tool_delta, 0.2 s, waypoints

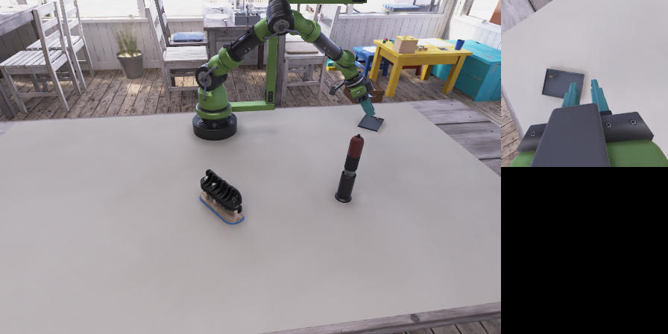R 455 518 1059, 57 81 -12, -23 2 -97, 26. Camera 604, 1 60 80, 100 -1 0

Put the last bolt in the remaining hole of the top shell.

R515457525508507489500
